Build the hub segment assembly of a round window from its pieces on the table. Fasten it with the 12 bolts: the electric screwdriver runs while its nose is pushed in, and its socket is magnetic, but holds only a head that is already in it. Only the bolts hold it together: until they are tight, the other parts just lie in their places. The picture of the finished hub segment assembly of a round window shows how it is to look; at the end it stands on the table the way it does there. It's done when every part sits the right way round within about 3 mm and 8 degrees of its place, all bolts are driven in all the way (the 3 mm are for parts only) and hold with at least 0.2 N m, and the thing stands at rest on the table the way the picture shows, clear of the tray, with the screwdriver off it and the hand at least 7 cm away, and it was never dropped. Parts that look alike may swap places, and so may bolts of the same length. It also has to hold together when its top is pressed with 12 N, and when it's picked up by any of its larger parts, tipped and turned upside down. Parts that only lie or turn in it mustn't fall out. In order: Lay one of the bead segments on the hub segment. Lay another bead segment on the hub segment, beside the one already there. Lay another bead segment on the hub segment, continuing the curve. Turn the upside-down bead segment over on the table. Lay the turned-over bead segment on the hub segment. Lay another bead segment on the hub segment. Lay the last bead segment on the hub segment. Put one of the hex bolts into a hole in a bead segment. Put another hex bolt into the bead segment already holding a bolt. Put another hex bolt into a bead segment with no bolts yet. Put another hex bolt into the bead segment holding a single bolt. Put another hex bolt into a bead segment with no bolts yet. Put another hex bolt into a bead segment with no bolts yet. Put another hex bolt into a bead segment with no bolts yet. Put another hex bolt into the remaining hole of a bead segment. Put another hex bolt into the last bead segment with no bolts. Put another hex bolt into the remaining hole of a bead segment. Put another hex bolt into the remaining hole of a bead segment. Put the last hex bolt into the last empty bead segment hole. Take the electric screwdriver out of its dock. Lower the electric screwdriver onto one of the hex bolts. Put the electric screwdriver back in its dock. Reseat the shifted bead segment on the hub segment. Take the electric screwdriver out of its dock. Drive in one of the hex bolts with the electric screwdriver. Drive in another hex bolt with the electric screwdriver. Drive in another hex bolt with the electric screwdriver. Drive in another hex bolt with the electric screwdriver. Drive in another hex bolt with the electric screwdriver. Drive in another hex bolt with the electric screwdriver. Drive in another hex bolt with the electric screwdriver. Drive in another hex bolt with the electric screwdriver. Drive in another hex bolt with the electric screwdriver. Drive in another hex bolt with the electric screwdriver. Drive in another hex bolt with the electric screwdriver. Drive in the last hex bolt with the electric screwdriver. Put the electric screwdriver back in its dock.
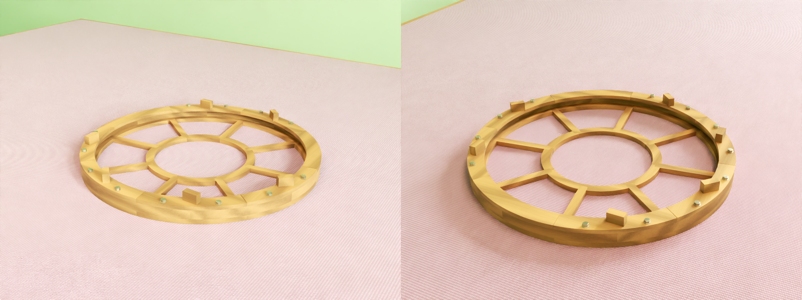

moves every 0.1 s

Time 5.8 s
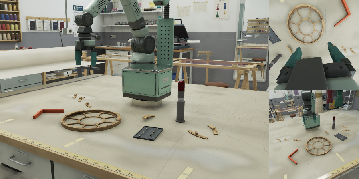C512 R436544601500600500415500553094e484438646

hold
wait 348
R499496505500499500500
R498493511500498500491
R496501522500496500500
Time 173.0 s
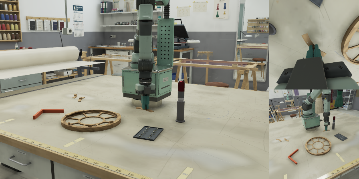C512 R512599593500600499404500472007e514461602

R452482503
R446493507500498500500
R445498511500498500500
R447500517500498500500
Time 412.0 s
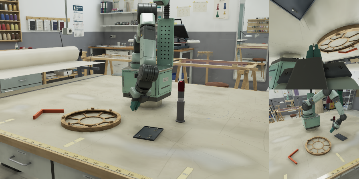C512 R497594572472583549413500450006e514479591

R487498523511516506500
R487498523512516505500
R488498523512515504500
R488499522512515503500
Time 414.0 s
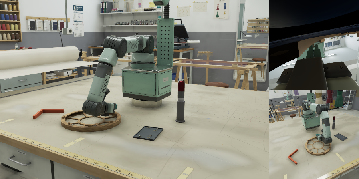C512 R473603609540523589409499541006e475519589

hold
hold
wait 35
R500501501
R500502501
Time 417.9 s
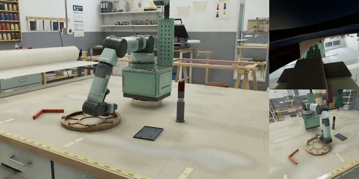C512 R473603609540523589409500541006e475519589

R500503501
R500503500
R500503500
hold
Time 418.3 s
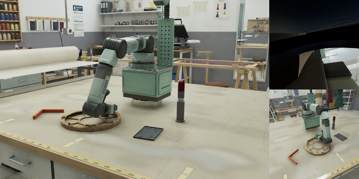C512 R473604610540523589409500541006e475520589

R499501500
R499501500
R500501501
hold
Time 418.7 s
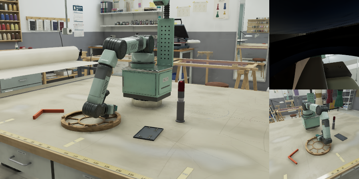C512 R473605610540523589409500541006e475521589

hold
R500500500
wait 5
R500501500
hold
hold
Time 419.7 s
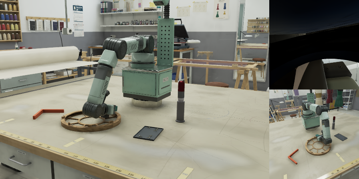C512 R473605610540523589409500541006e475521589

hold
hold
hold
R500501500
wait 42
R499501500
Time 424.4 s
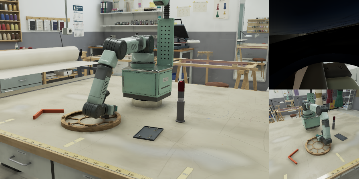C512 R473606610540523589409500541006e475521589

R499502500500500500514
R500502500500500500505
hold
hold
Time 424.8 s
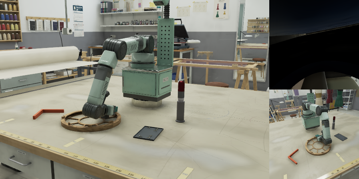C512 R473606610540523589409500541011e475522589

hold
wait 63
R500497500499500500500
R502488498498502500500
R505480492497504501500
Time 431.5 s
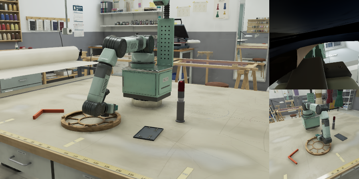C512 R473603609542525587410500543011e475519589

R509480483494509503500
R513483476490513505504
R514488474489514506500
R515491474489515507500
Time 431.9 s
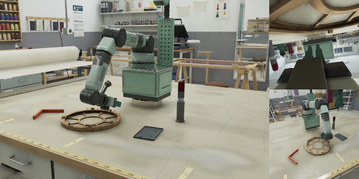C512 R478597600553539575418500558015e474507591

R514494474490516507500
R513495473490516507500
R514497472490515508500
R515498472490515509500e509476503
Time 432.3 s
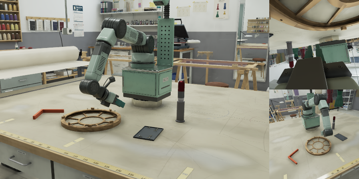C512 R484595588563555555433502574015e474496593

R516498473491515509500
R516499473491515510500
R516500472491515510500
R516500471492515510500
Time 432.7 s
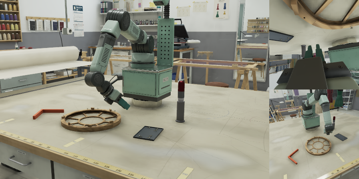C512 R491595577563570533450504587015e479487594

R516501471492515510500
R517502471493515511505
R516502471493515512500
R516501471494515512500
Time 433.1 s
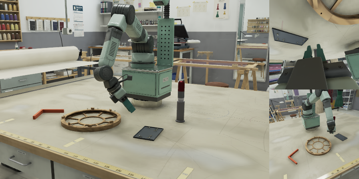C512 R498595565556582513469506595020e486479595

R516501471494515512497
R516502470495515512500
R515503470496515512500
R514504471496514513500
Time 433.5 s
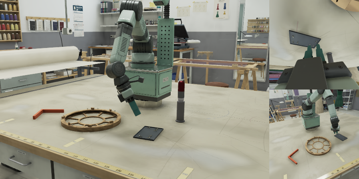C512 R504597552541591497489508599017e496475595

R515504471496514513500
R515504471497515513500
R515506471498515513500
R514508470499515514500
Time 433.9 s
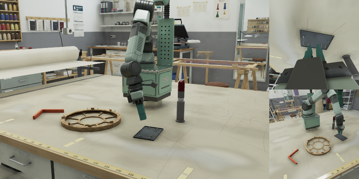C512 R510599540522597487509512599017e512475593

R514510470500514514500
R515513470500514513500
R515518472501513512500
R511521477501511511500
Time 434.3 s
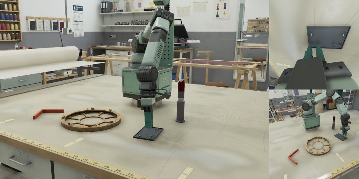C512 R516605528501599486525513596017e533486590

R507520486500507507500
R503517493500504503500
R500509497500501501500
hold
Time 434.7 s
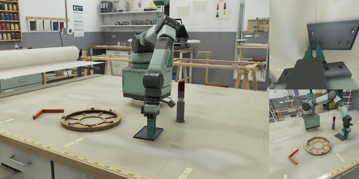C512 R517610525496599486529514595017e540496588

hold
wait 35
R500501500500500500494
R500502500500501500500
R500504500
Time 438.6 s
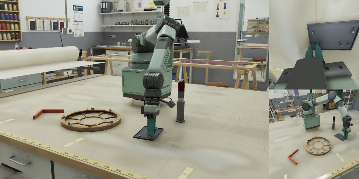C512 R517611525496599486529514595011e540496588

R500505499500501500500
R500505499500501500500
R500504499
R500504499
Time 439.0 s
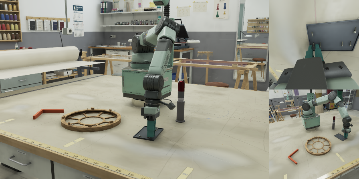C512 R517613525496599486530514594011e540498588

R500504500
R500503500
R499503500
hold
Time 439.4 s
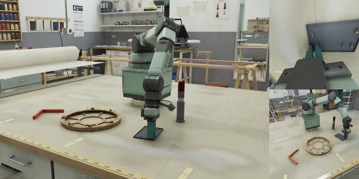C512 R517614524496599486530514594011e540499587

R500502500
R500501500500500500489
hold
hold
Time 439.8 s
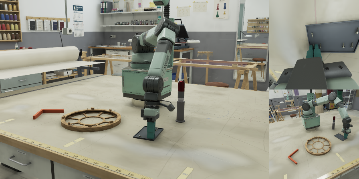C512 R517614524496599486530514594006e540499587

hold
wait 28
R500496500
R499486501499500499500
R495474503498501495500
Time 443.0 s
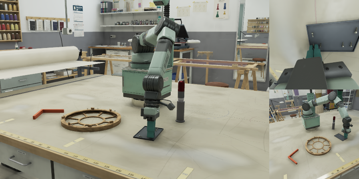C512 R517612525496599486530515594006e539497588

R489467507498501490500e473464505
R483468510498501485500
R480475513497501483500
R476481514496501482500
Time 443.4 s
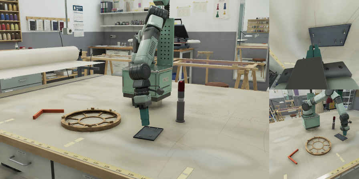C512 R510600529514597482535512593006e523482590

R477487514496501481500
R475490515496501481500
R476493516496501481500
R476495516495500482500
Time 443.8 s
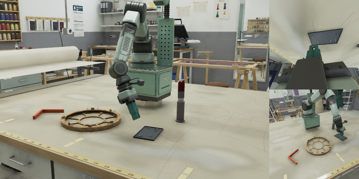C512 R501595535538589476539508592006e498477593

R474496516495500481500
R475497516495500481500e452513509
R475498516495501481500
R475499516495500482500
